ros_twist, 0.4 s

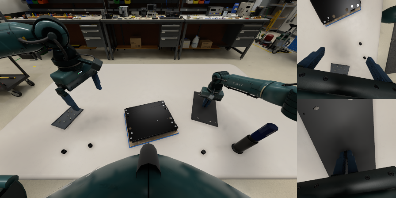R 569 -369 778, -1 0 -100, 36 93 0, 7. L 400 228 1016, 0 0 -100, -94 34 0, 110. Base. Head 0 45. Camera 111 -1 1290, 71 0 -71, 0 -100 0

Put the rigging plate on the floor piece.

right_twist: {linear: {x: -0.011, y: 0.047, z: 0.120}, angular: {x: 0.00, y: 0.01, z: -0.28}}
right_gripper: {position: 0.000}
left_twist: {linear: {x: 0.000, y: 0.000, z: 0.000}, angular: {x: 0.00, y: 0.00, z: 0.00}}
left_gripper: {position: 0.110}
cmd_vel: {linear: {x: 0.000, y: 0.000}, angular: {z: 0.000}}
head: {pan: 0.00, tilt: 0.00}
